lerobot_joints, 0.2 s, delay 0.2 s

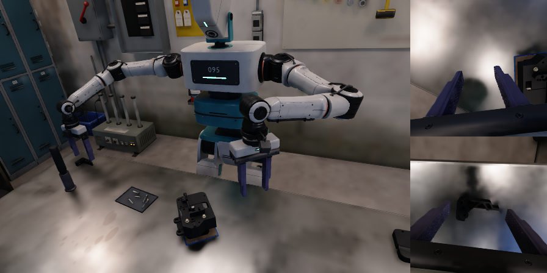R joints 63 85 -82 69 -84 71 -11, 362 -645 50, 1 2 -100, 10 99 2, 108. L joints 79 48 -72 98 -96 100 -91, 481 251 178, 1 0 -100, 65 -76 0, 60. Torso joints 358. Base. Camera 1071 412 703, -78 -40 -48, -41 91 -9
{"right_j1.pos": 62.9, "right_j2.pos": 84.9, "right_j3.pos": -82.3, "right_j4.pos": 69.1, "right_j5.pos": -84.2, "right_j6.pos": 71.2, "right_j7.pos": -11.3, "right_grip.pos": 84, "left_j1.pos": 78.9, "left_j2.pos": 48.0, "left_j3.pos": -72.3, "left_j4.pos": 97.8, "left_j5.pos": -96.0, "left_j6.pos": 100.4, "left_j7.pos": -91.2, "left_grip.pos": 47, "t1.pos": 357.5, "forward.pos": 0.0, "left.pos": 0.0, "turn_left.pos": 0.0}

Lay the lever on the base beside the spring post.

{"right_j1.pos": 59.6, "right_j2.pos": 85.2, "right_j3.pos": -84.1, "right_j4.pos": 71.2, "right_j5.pos": -84.8, "right_j6.pos": 64.0, "right_j7.pos": -10.0, "right_grip.pos": 84, "left_j1.pos": 78.9, "left_j2.pos": 48.0, "left_j3.pos": -72.2, "left_j4.pos": 97.8, "left_j5.pos": -96.0, "left_j6.pos": 100.3, "left_j7.pos": -91.2, "left_grip.pos": 47, "t1.pos": 357.6, "forward.pos": 0.0, "left.pos": 0.0, "turn_left.pos": 0.0}
